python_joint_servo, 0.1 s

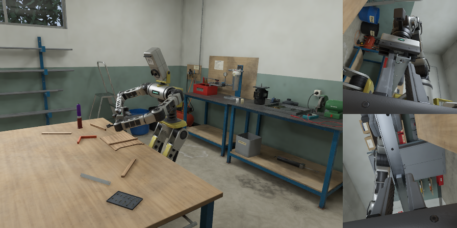R joints 57 56 -88 116 -3 30 -29, 346 -12 192, 0 100 0, 0 0 -100, 20. L joints 71 28 -92 64 -9 83 -18, 431 13 192, -50 -87 0, 0 0 100, 18. Torso joints 379. Base. Camera 1198 1711 708, -57 -78 -25, -81 59 3
right.servo_j([0.992, 0.979, -1.528, 2.021, -0.052, 0.521, -0.499])
right.gripper.move(0.020)
left.servo_j([1.232, 0.491, -1.606, 1.113, -0.149, 1.441, -0.310])
left.gripper.move(0.018)
torso.move(0.379)
base.move(0.000, 0.000, 0.000)

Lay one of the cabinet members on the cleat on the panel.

right.gripper.move(0.012)
left.servo_j([1.232, 0.491, -1.606, 1.113, -0.148, 1.441, -0.309])
left.gripper.move(0.011)
